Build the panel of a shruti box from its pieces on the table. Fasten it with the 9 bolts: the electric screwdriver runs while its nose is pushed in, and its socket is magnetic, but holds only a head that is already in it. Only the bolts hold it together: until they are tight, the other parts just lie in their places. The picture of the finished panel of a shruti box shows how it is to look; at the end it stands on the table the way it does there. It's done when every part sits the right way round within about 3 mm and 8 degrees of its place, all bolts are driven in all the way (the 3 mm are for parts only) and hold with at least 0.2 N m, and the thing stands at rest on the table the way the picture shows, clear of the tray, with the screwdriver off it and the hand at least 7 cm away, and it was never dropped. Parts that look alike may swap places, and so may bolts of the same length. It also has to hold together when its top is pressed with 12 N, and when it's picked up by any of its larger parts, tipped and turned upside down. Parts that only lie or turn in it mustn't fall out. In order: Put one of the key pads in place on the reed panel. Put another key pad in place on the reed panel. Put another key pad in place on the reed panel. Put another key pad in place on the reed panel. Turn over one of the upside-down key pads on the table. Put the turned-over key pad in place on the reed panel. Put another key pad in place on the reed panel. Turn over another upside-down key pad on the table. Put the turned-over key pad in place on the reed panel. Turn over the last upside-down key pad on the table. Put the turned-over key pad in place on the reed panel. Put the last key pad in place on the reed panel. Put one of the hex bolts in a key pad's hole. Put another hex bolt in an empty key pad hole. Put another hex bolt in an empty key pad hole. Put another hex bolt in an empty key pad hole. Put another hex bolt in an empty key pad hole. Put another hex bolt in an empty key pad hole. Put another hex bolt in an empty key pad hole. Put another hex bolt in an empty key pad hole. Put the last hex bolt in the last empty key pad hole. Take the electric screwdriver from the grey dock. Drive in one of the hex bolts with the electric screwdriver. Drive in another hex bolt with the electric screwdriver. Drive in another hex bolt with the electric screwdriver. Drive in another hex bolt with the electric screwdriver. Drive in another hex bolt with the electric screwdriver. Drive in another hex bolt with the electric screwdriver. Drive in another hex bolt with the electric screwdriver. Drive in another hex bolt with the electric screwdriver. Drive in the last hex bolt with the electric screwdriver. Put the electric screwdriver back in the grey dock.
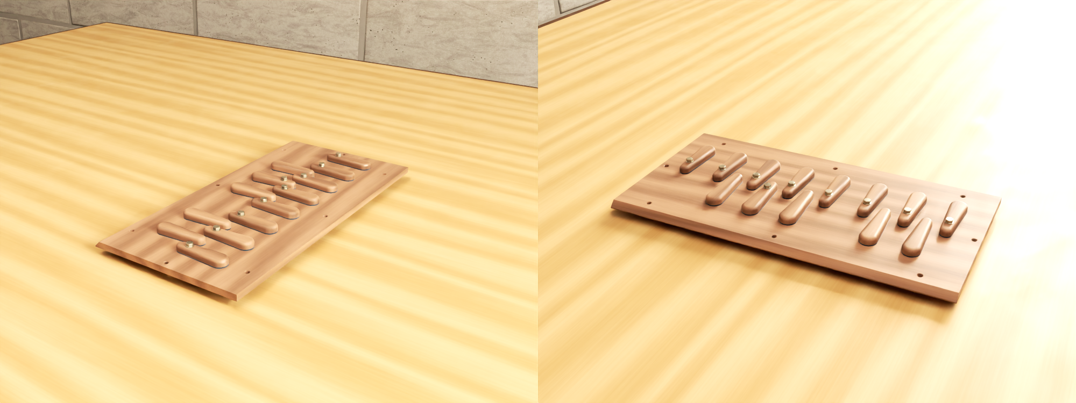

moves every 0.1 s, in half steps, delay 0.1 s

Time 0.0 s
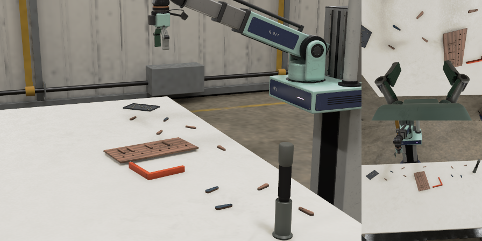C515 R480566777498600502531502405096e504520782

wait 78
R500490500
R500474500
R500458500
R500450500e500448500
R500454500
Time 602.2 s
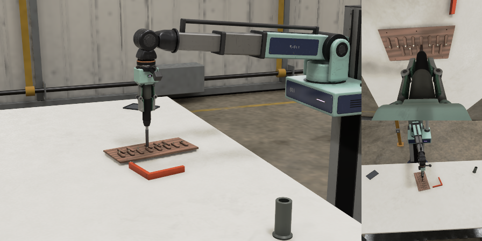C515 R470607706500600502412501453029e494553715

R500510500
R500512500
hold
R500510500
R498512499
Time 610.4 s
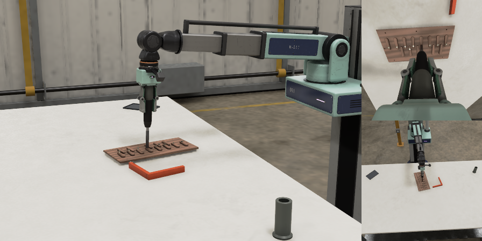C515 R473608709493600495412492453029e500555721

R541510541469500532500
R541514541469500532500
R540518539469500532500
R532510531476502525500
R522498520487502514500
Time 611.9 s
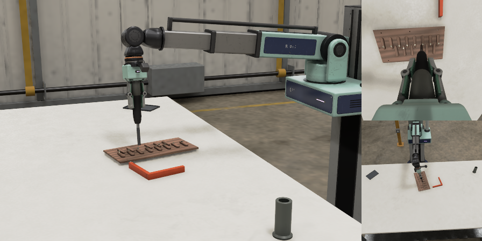C515 R460605710509598484412500453029e479552726

hold
hold
hold
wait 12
R498502499
R496508498
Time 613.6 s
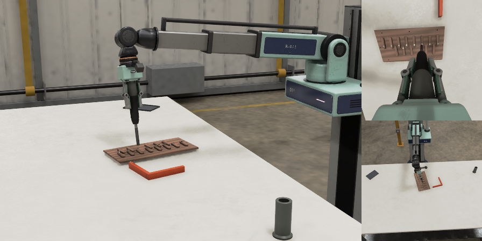C515 R459605710511598485412502453029e477553726

R496508498
R498506499
R500502500
R500502500
R500498500
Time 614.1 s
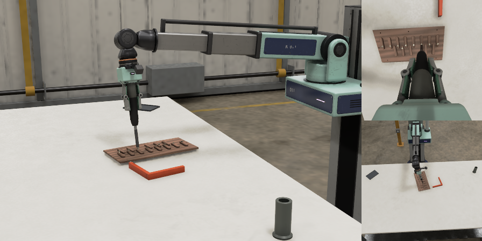C515 R458607709511598484412502453029e476554726

hold
hold
R500498500
hold
hold
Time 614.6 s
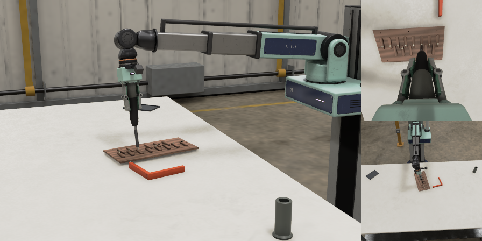C515 R458607709511598485412502453029e476554726

hold
hold
hold
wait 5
R501500498
R502502496
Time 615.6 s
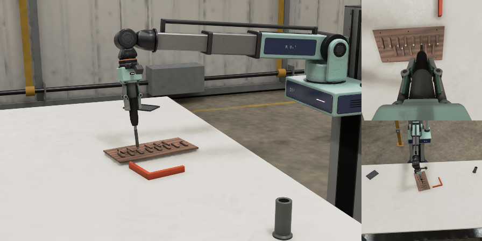C515 R458607709511598485412502453029e476554726

R502502494
R503502493
R503502493
R505502493
R507500488505500504500
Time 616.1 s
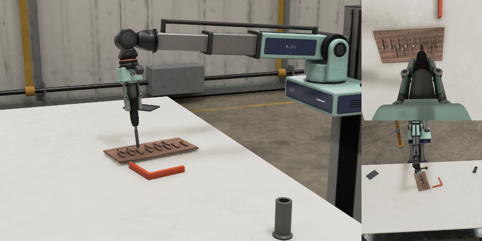C515 R459607708510598485412502453029e477554725

R510498482510498507500
R512498477516498509500
R513500475518500510500
R514502478518500510500
R514502478517500512500
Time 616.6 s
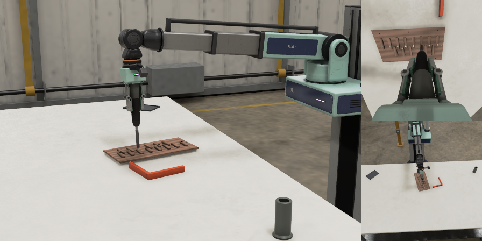C515 R461606704504600497412502452029e483553715

R509502484514500508500
hold
R500502500
hold
hold
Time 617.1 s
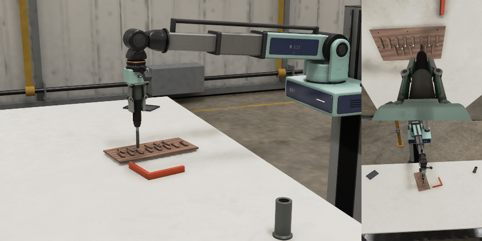C515 R462606702500600503412501452029e486553711

hold
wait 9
R500504500
R500508500
R500512500
hold
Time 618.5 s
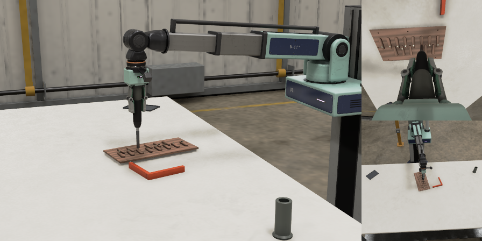C515 R462607702500600502412501452029e485553711

R500510500
R500510500
R500512500
R500512500
hold
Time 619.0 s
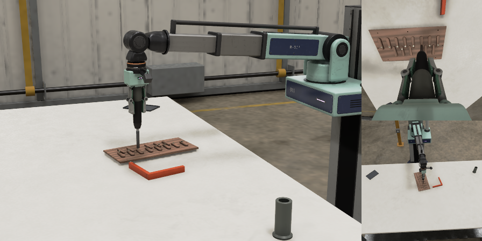C515 R463607702500600502412501452029e486554711

R498512499
R498514499
hold
hold
hold
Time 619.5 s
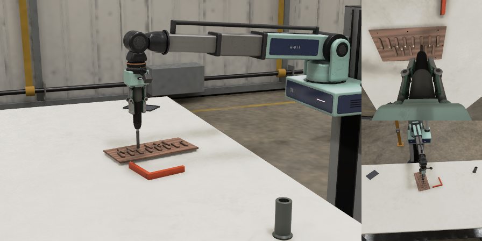C515 R463607702500600503412501452029e485554711

hold
R499514502
hold
hold
R498514499
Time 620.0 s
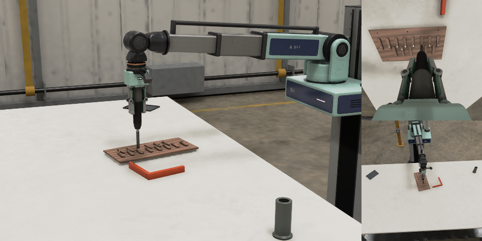C515 R463608702500600502412501452029e486554711

hold
R498514499
hold
hold
hold
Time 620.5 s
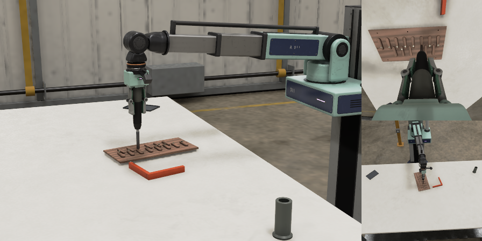C515 R462608702500600502412501452029e485554711

R500514500
hold
hold
hold
R498514499
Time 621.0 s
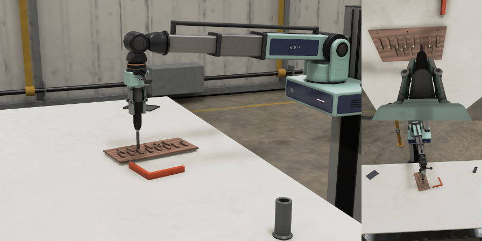C515 R463608702500600502412501452029e486555711

hold
hold
hold
R500514500
hold
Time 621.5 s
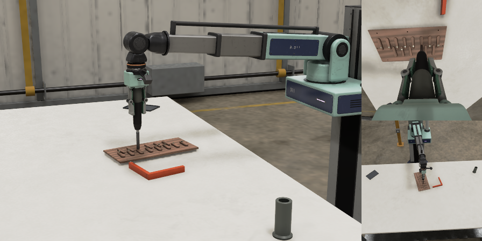C515 R463608702500600503412501452029e485555711

hold
R497514501
hold
R498514499
hold
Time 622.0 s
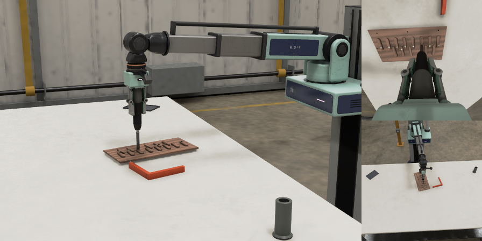C515 R462608702500600502412501452029e485555711

R500514500
hold
hold
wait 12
R499512502499500502500
R504502506496500505500
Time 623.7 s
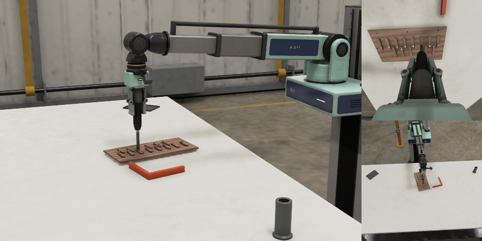C515 R463608702500600502412501452029e486555711

R513496514491500511500
R527498524482500521500
R537504535475500528500
R541510541469500532500
R541514541468500534500
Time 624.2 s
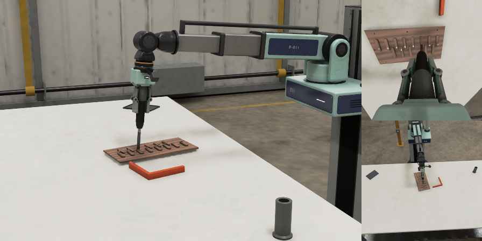C515 R467608707487599490413484453029e500556724

R539518541468502534500
R535514535472502529500
R524502525
R508488512496500505500
R486476498504500491500
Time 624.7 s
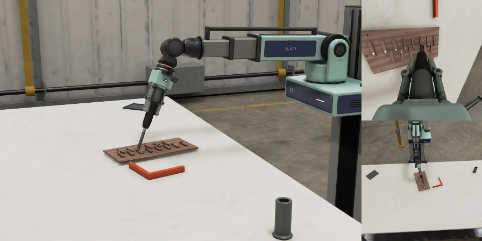C515 R475611714467590471419457460029e517562739

R462474486507498479500
R437476475512496466500
R419480470514496456500
R408484465516496452500
R412488467515496454500
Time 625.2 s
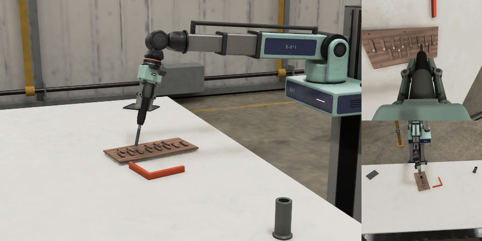C515 R464606710488597477413479455029e490554729

R428494471513494464500
R450498479509496473500
R474500489
hold
hold
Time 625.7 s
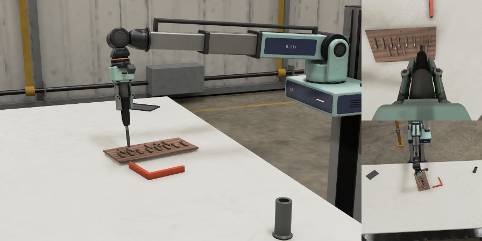C515 R451605705510598485412502452029e469553722

hold
hold
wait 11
R498502499
R498504499
R498506499
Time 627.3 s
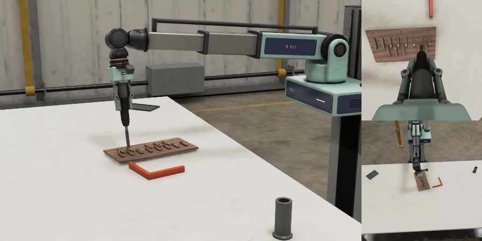C515 R451606705510598485412502453029e469553722

hold
R500502500
hold
R500498500
hold
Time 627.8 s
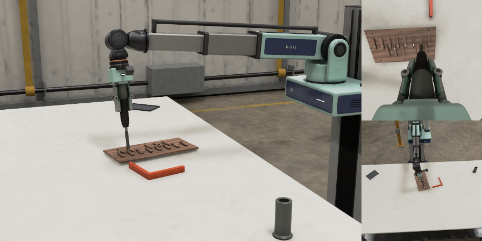C515 R451607705510598485412502453029e469554722

hold
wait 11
R501500498
R503500497
R505502493
R505502493
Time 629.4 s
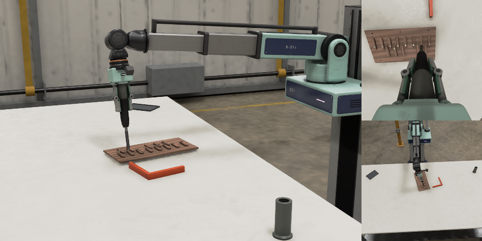C515 R451607705510598485412502453029e469554721

R503502493
R504500491
R508500486506500502500
R511498479512498507500
R515498476516498509500
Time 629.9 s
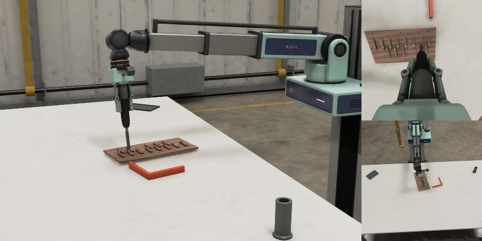C515 R452606703508599488412502453029e472553717

R515500476516500509500
R512502477516500509500
R511502479516500509500
R508502486512500507500
hold
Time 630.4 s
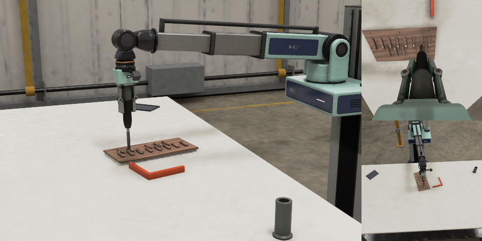C515 R455606698501600502412502452029e478553707

hold
R499498502
hold
hold
hold
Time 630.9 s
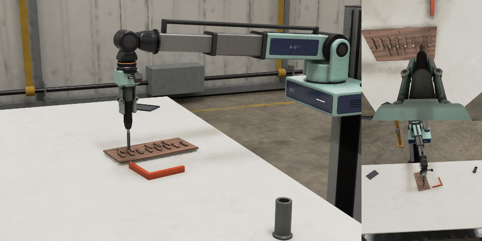C515 R455606698500600503412501452029e478553707

hold
hold
hold
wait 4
R500500500
R500504500
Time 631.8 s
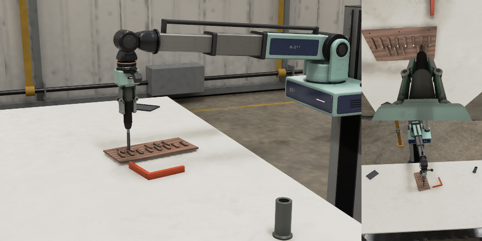C515 R455606698500600503412501452029e478553707

R500510500
R500512500
R500512500
R500510500
R500512500
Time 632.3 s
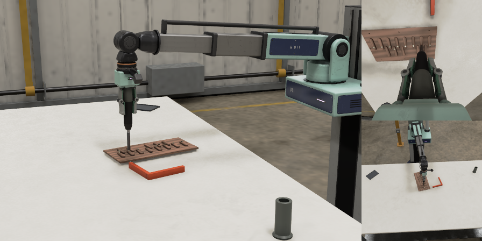C515 R455607698500600502412501452029e478553706

hold
R497512501
R497512501
hold
R500514500
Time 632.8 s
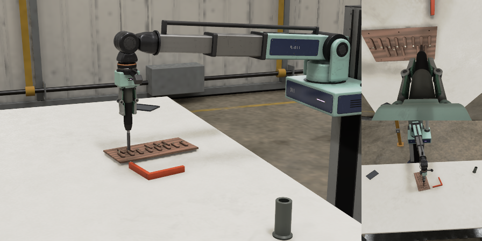C515 R455607698500600502412501452029e478554707

hold
hold
R498514499
hold
hold
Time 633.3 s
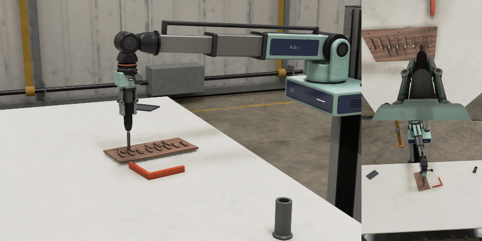C515 R455608698500600502412501452029e478554706

R499514502
hold
R499514502
R498514499
R498516499
